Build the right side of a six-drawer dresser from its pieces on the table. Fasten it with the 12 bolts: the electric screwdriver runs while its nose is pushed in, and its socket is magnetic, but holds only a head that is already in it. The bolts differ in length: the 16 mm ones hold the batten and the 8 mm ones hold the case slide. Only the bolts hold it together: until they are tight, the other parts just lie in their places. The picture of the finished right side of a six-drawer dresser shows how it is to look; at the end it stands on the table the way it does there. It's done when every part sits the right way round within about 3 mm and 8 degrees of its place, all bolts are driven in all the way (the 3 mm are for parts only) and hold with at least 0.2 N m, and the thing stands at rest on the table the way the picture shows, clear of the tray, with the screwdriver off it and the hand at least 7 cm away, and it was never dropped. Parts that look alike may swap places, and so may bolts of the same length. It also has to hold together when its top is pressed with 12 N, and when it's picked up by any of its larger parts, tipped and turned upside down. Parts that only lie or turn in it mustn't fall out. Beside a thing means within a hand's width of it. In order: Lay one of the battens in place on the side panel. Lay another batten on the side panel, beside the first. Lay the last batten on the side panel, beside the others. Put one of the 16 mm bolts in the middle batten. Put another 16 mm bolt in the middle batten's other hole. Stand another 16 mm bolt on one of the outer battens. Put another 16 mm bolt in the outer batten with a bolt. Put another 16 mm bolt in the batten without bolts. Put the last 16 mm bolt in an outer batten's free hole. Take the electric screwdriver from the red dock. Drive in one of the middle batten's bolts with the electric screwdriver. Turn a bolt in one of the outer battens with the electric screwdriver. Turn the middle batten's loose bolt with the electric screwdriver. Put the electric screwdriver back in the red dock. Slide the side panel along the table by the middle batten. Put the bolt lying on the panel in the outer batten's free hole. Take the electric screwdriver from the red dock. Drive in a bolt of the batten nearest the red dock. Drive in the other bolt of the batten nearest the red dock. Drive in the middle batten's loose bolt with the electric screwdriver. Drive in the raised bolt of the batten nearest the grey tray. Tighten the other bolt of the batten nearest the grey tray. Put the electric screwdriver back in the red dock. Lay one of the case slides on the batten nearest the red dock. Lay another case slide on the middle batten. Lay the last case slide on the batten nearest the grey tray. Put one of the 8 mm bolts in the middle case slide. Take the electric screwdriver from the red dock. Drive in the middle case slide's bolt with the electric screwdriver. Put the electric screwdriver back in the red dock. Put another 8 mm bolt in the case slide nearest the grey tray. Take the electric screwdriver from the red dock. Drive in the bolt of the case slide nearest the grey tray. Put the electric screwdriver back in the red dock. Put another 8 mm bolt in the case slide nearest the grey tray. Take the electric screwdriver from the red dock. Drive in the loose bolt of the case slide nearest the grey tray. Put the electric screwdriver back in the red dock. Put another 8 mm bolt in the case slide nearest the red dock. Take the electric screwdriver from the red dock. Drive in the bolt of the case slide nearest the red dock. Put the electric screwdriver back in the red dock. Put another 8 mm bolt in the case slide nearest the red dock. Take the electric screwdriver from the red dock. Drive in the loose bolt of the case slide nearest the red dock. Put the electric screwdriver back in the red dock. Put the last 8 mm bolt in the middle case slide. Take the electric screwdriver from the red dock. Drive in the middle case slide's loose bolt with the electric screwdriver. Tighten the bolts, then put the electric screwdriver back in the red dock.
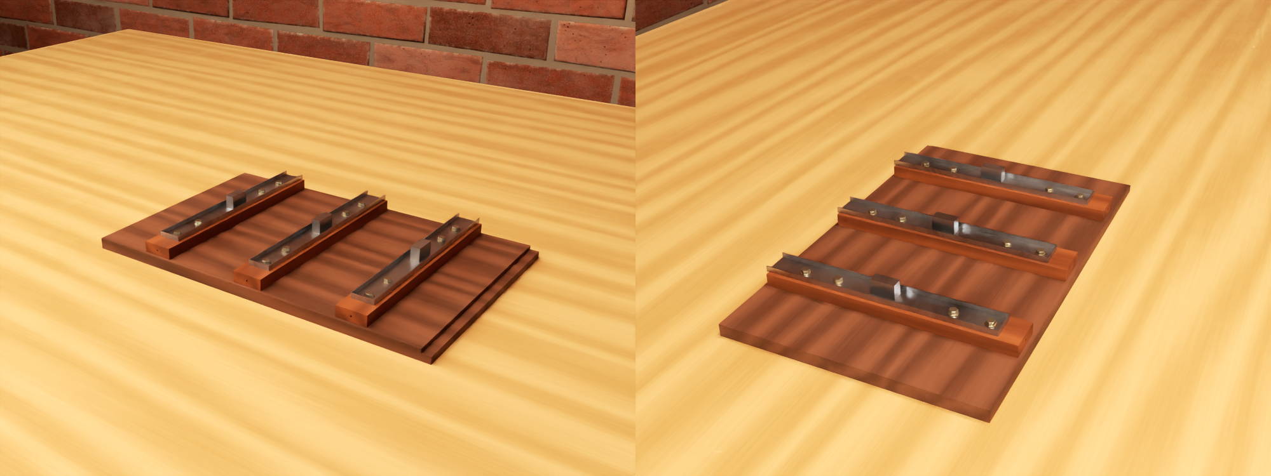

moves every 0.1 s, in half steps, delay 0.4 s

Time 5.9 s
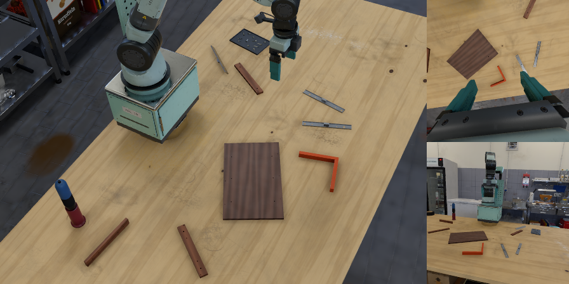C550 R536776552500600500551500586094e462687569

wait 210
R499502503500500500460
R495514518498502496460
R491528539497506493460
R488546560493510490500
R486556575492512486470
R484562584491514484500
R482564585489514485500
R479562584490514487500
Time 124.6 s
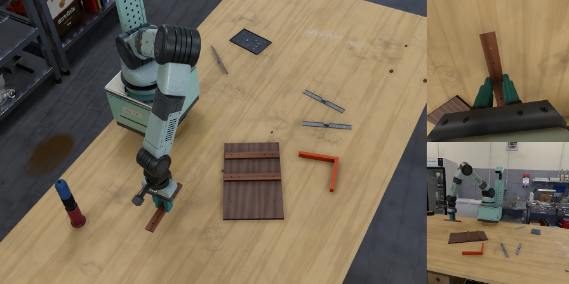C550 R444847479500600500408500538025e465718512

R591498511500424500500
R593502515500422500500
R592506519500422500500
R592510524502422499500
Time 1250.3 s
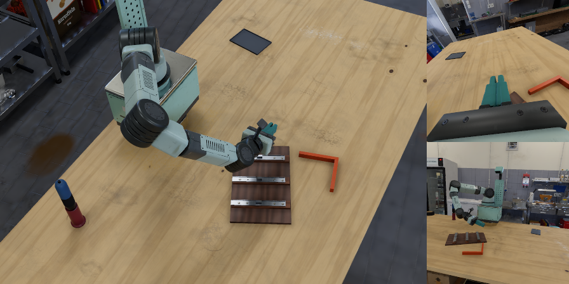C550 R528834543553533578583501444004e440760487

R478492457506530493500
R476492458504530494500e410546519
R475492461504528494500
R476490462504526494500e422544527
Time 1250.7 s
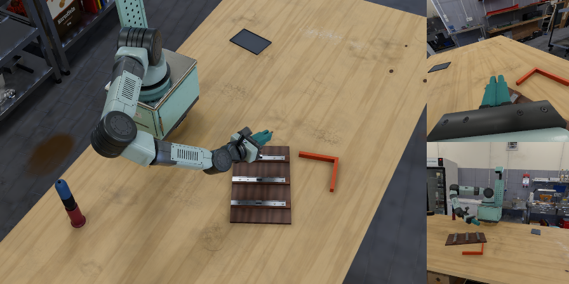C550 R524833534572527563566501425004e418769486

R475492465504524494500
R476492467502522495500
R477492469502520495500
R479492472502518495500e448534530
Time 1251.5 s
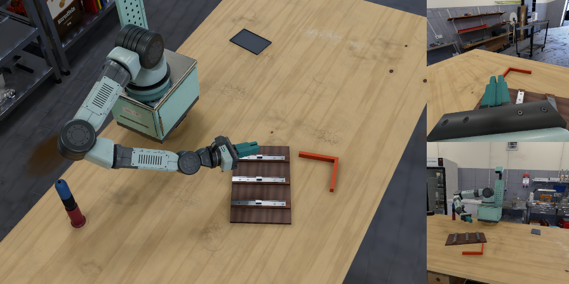C550 R514829519592517535535501406004e387785496

R487496486501510497500
R488496488499508498500
R491498491499506498500
R494498492
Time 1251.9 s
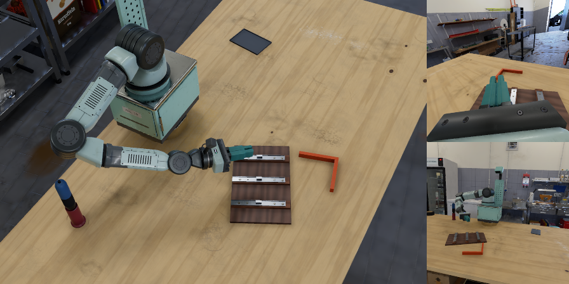C550 R510828514596514525526500403004e378791502

R497498497502502499500
hold
R500500500
hold
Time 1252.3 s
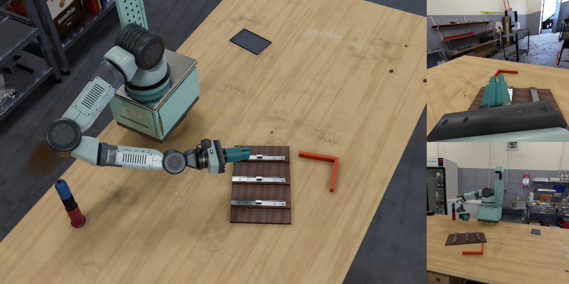C550 R508827512597513520520500402004e374793505

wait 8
R500514500
R500534500e502532510
R502556499
R502572499
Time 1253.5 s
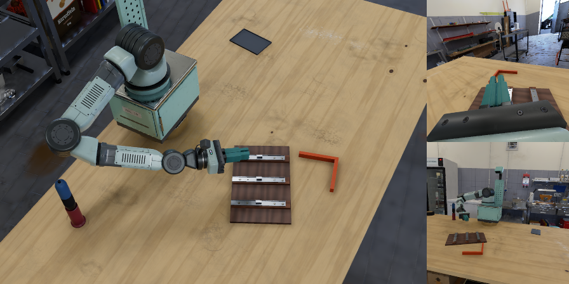C550 R507827512597513519520501402004e373793506

R503578501
R501572502
R498560501498500501500
R498550501
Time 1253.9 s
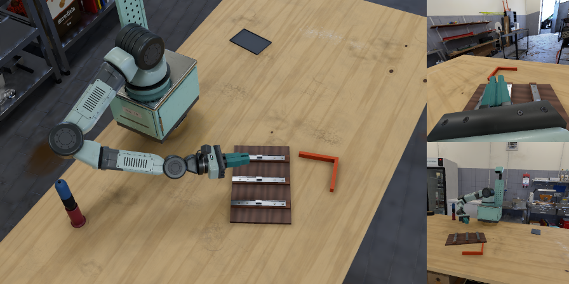C550 R508835512597512519520501402004e374799507

R500540500
R499528498
R499516498
R500506500
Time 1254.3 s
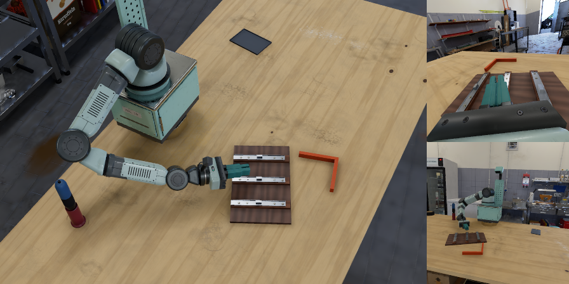C550 R507849512597513519520500402004e376808510

hold
hold
hold
hold
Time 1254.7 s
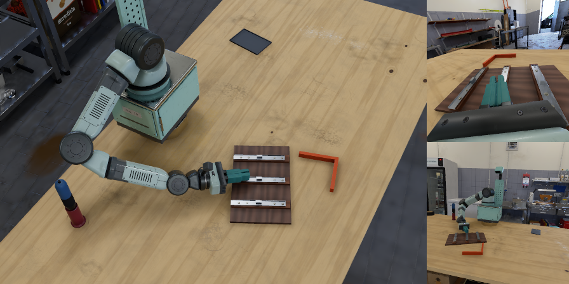C550 R507854512597513519520500402004e378812511

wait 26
R500502500
R500504500
R500508500
R500508500
R500506500
R500504500
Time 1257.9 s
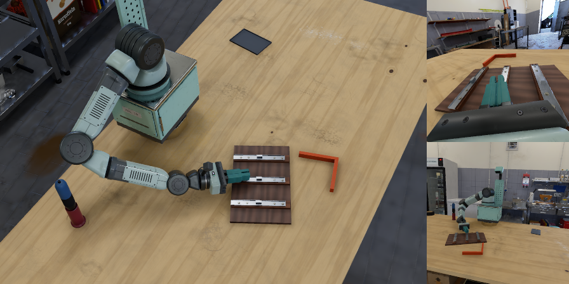C550 R507855512597513519520500402004e378812511

R499504498
R499506498
R500506500
hold
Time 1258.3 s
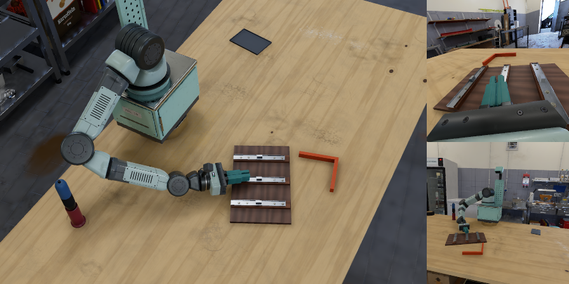C550 R508856512597513519520500402004e378813511

R500504500
hold
hold
hold
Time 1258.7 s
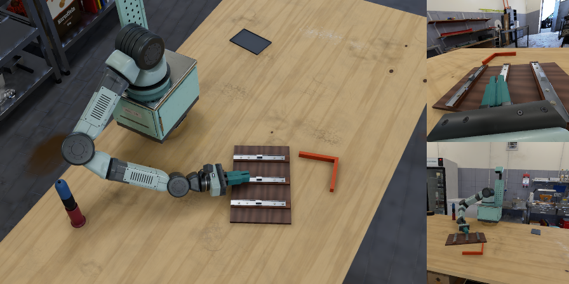C550 R507857512597513520520500402004e378813511

hold
hold
hold
R499502498
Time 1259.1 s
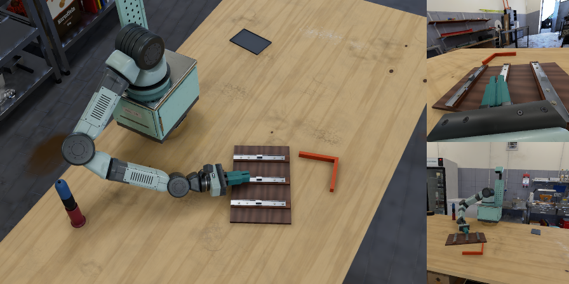C550 R508857512597512520520500402004e378813512

R497502497
hold
hold
hold
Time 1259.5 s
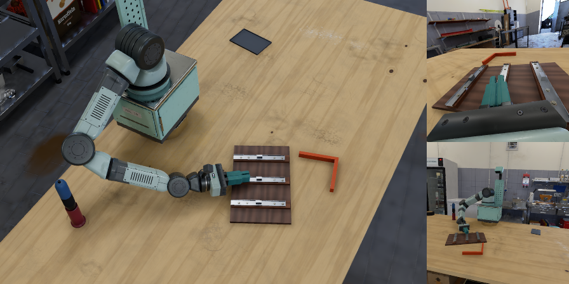C550 R508857512597512520520500402004e378813512

hold
hold
hold
R499504498
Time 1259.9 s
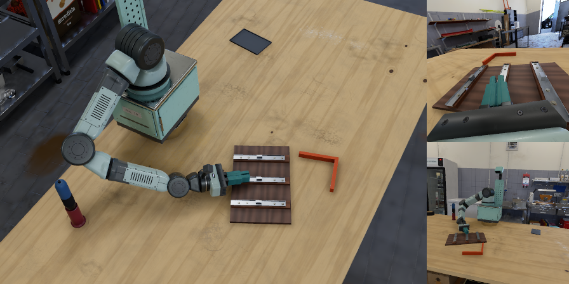C550 R507857512597512520520500402004e378813511

R503504501
R503502501
hold
hold
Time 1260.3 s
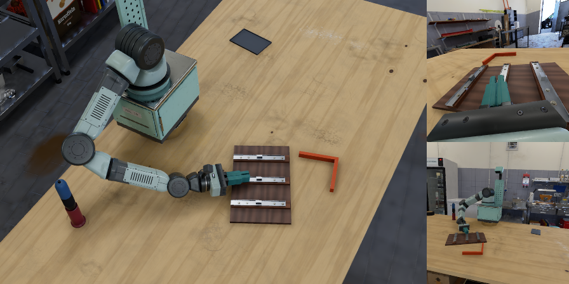C550 R507857512597512520520500402004e378813511

hold
hold
hold
hold
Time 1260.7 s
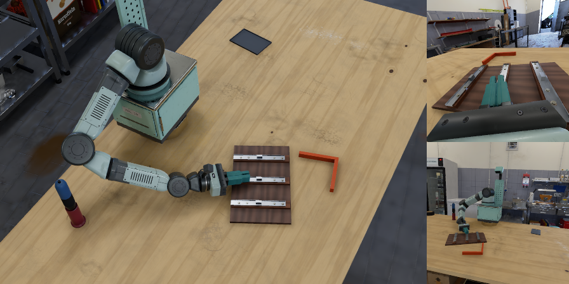C550 R508857512597513519520500402004e378813511

R500502500
hold
hold
hold
